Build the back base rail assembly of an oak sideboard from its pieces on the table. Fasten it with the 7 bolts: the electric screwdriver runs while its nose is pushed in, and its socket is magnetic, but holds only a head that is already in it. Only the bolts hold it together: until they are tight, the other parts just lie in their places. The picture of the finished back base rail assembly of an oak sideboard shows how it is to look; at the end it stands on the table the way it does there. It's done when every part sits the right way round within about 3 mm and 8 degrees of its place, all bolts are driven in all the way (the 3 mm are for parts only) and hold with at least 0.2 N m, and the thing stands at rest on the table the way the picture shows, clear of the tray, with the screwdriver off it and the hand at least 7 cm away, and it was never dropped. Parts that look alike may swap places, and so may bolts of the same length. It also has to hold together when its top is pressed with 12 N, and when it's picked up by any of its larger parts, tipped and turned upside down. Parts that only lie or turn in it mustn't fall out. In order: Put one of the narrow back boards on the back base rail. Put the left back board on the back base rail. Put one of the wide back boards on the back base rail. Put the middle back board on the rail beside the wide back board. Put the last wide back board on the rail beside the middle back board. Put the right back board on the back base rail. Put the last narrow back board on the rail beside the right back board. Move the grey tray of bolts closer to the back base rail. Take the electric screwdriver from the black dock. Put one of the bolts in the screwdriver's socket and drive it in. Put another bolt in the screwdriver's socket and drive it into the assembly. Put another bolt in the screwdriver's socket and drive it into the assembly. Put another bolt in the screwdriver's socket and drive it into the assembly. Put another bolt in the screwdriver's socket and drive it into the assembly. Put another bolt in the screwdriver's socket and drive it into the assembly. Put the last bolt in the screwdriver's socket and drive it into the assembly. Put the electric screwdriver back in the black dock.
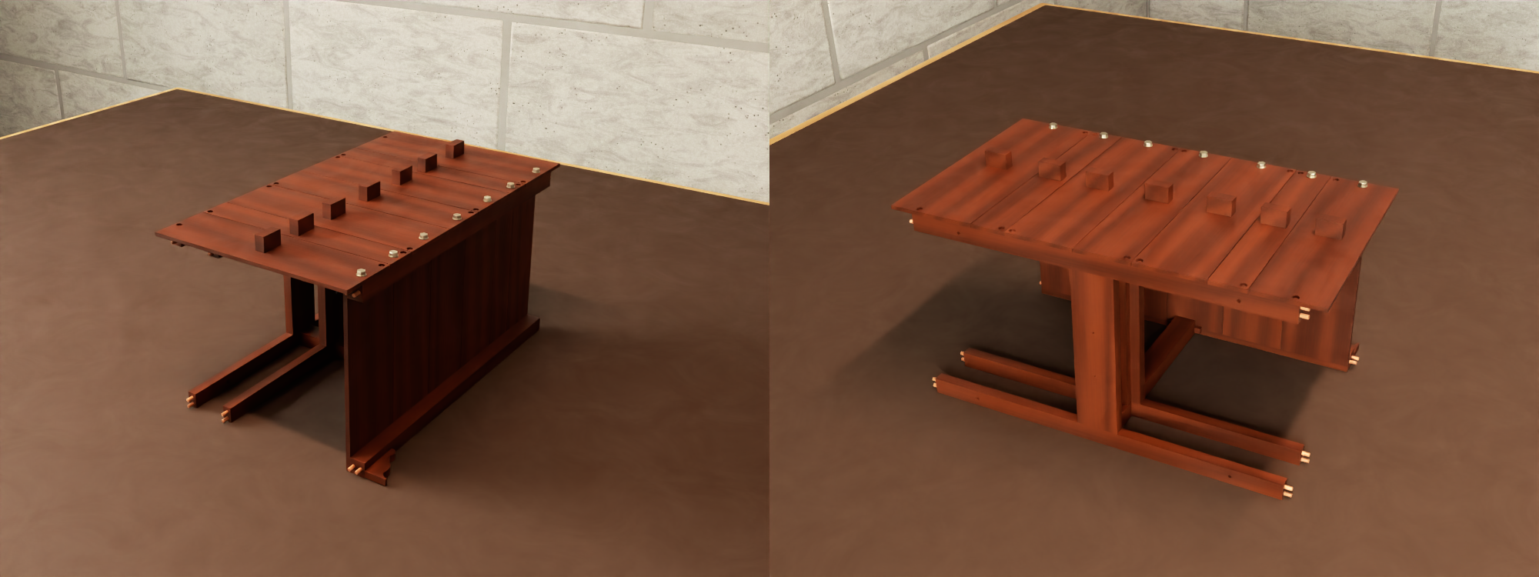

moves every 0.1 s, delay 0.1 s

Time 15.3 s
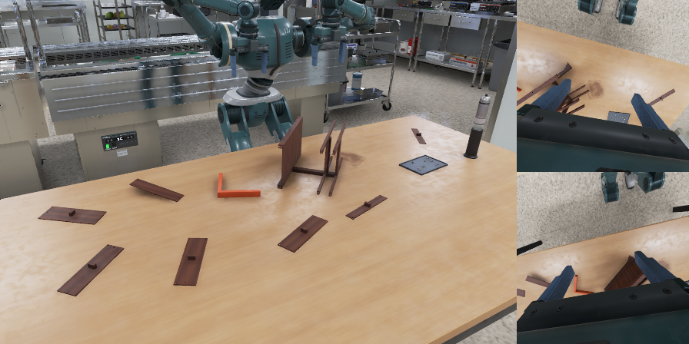C527 R488584615501600500589499546110e419516643 L561577629500600500588500547110e603543686

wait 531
R499499499500501500500
R496498498500502500500
R493497496499504499500
R489496494498506499500
R486495492498508498500e488502509
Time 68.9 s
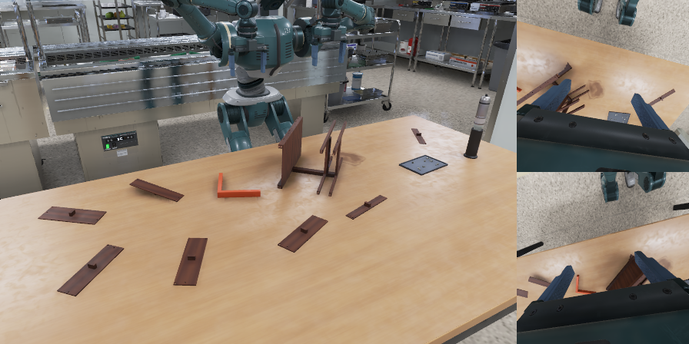C527 R486583614501600500590499543110e417516643 L561577629500600500588500547110e603543686

R483493491498510498500
R480492491498511497500
R477492490499513497500e480507512
R474494490499514496500
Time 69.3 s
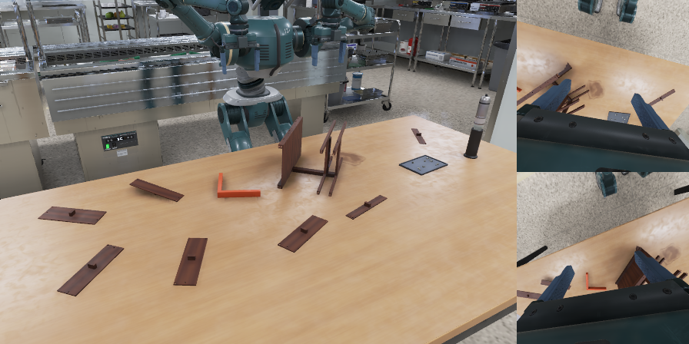C527 R479580610504600496595497531110e411518647 L561577629500600500588500547110e603543686

R473494490499515496500e478510515
R471495492499516495500
R471497493500517494500e476516515
R472500494501517493500
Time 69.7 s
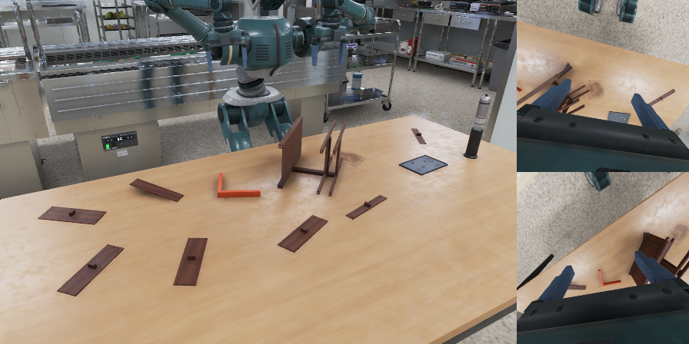C527 R468577606510599494599491509110e401523653 L561577629500600500588500547110e603543686

R473502494502517493500
R475505496503517493500
R479509497504516492500
R483511498505515491500e482532505
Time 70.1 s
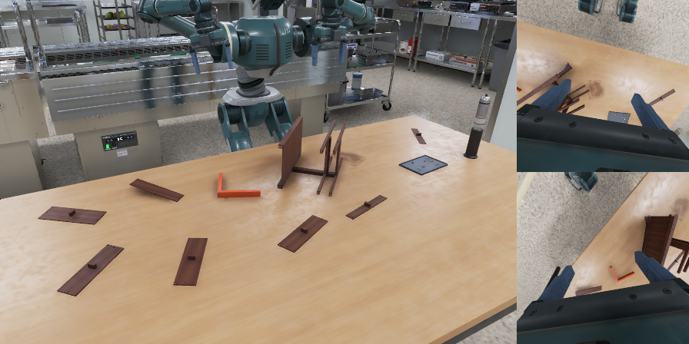C527 R457578604519598493597480484110e391533658 L561577629500600500588500547110e603543686

R487513498506513491500e485535501
R493515498507511492500e489535497
R499516499507510493500e493535493
R505517499507509494500e496535489
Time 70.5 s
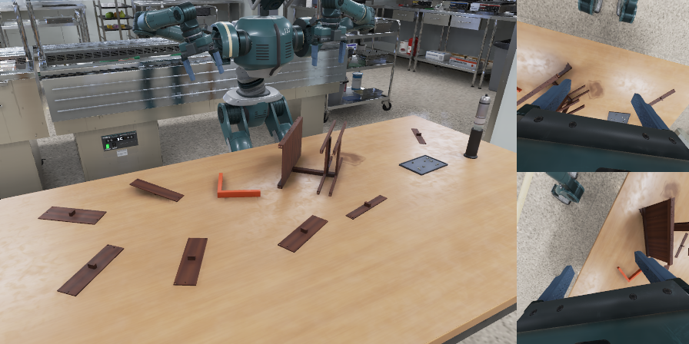C527 R451583603531595496588470464110e385547659 L561577629500600500588500547110e603543686

R510516499507507494500e500533485
R516515499508505495500e504530481
R521512499507503497500
R523511499507502498500
